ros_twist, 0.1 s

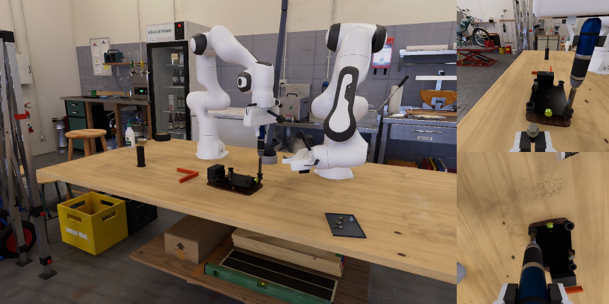R 377 98 1003, 0 0 -100, 96 -26 0, 30. L 464 237 922, 9 -98 -20, -100 -9 0, 4. Camera 1516 540 1229, -86 -45 -25, -47 88 0

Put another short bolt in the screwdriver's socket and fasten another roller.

right_twist: {linear: {x: 0.004, y: -0.003, z: 0.023}, angular: {x: 0.00, y: -0.01, z: 0.08}}
right_gripper: {position: 0.000}
left_twist: {linear: {x: 0.000, y: 0.000, z: 0.000}, angular: {x: 0.00, y: 0.00, z: 0.00}}
left_gripper: {position: 0.000}
